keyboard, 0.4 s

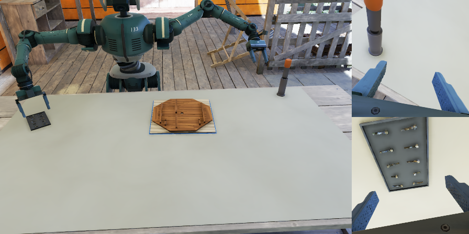R -722 726 1164, 21 94 -26, 78 0 63, 108. L 488 606 1507, 18 66 -73, -93 -13 -35, 75. Base. Camera 793, -1 55 83, 100 1 0

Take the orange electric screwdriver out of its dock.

L> d63 f5 w2 k1 q11 l7
